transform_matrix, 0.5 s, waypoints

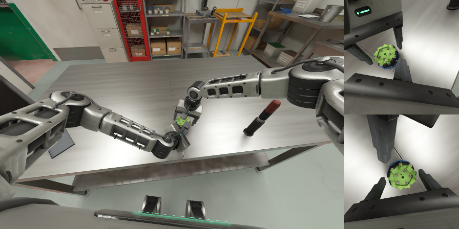R 484 -23 38, 3 17 -98, 16 97 18, 88. L 419 -33 38, 68 -41 -60, -70 -59 -40, 0. Base. Head 5 50. Camera 117 7 524, 64 6 -77, 9 -100 0
right matrix: -0.986 0.162 0.028 0.484 0.164 0.971 0.173 -0.023 0.001 0.175 -0.985 0.038; gripper: 0.088
left matrix: 0.187 -0.705 0.684 0.419 -0.699 -0.585 -0.412 -0.033 0.691 -0.401 -0.602 0.038; gripper: 0.000
base: 0.000 0.000 0.000
head: 0.088 0.874

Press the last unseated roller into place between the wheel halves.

right matrix: -0.986 0.162 0.028 0.484 0.165 0.971 0.173 -0.023 0.001 0.176 -0.984 0.038
left matrix: 0.188 -0.704 0.685 0.426 -0.698 -0.586 -0.411 -0.037 0.691 -0.401 -0.602 0.032
